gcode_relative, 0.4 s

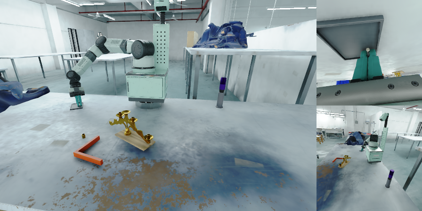R 131 -468 21, 49 40 -77, -63 78 0, 6. Camera 1032 231 401, -92 -14 -36, -15 99 0

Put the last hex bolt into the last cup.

G91 G1 X0.0 Y-0.1 Z1.4 A0.0 B0.0 C0.0 S2.6
